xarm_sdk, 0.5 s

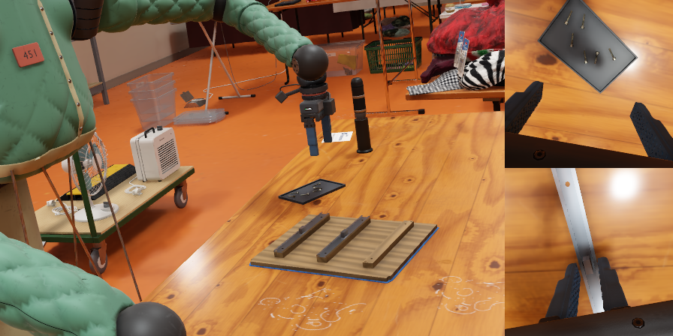R 743 -664 27, 0 0 -100, 18 -98 0, 22. L 581 446 126, 0 0 -100, 1 100 0, 100. Camera 1190 -1274 635, -41 87 -29, 91 38 -15
right.set_servo_cartesian([743.4, -663.6, 27.3, -179.9, 0.1, 10.5])
right.set_gripper_position(169)
left.set_servo_cartesian([580.9, 446.0, 126.1, 179.8, -0.2, 179.6])
left.set_gripper_position(773)

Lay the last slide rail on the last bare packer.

right.set_servo_cartesian([743.0, -664.6, 18.0, -179.9, 0.1, 10.5])
right.set_gripper_position(0)
left.set_servo_cartesian([580.7, 446.1, 125.9, 179.9, -0.2, 179.6])
